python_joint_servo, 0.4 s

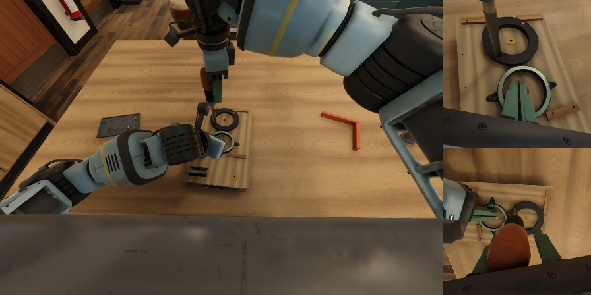R joints 125 4 -82 70 -90 100 -33, 554 20 186, 1 -2 -100, 98 17 0, 50. L joints 78 26 -67 124 25 -84 -130, 483 18 49, 57 -32 -75, -49 -87 0, 2. Torso joints 348. Base. Camera 200 1 473, 51 1 -86, 1 -100 0
right.servo_j([2.181, 0.062, -1.433, 1.224, -1.572, 1.745, -0.582])
right.gripper.move(0.050)
left.servo_j([1.364, 0.461, -1.175, 2.167, 0.440, -1.466, -2.271])
left.gripper.move(0.002)
torso.move(0.348)
base.move(0.000, 0.000, 0.000)

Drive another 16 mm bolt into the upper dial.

right.servo_j([2.181, 0.060, -1.433, 1.217, -1.572, 1.745, -0.587])
left.servo_j([1.357, 0.457, -1.186, 2.142, 0.440, -1.459, -2.275])
left.gripper.move(0.000)
